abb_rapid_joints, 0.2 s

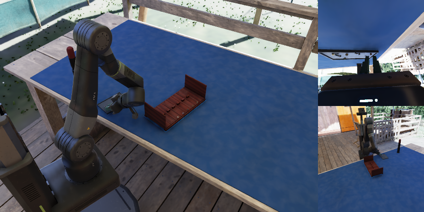R joints -12 32 110 57 68 41, 313 194 29, -33 72 -62, -91 -41 1, 10. Torso joints 303. Base. Camera -75 -755 958, 44 59 -68, 79 -61 -2
MoveAbsJ [-12.1,31.9,110.0,56.9,67.6,41.3], vmax, fine, tool0;
g_MoveTo 10.1;
Set_torso [302.8];
Set_base [0.0,0.0,0.0];

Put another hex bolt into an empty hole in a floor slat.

MoveAbsJ [-12.6,33.0,110.4,57.9,66.4,40.3], vmax, fine, tool0;
Set_base [0.0,-0.1,0.0];
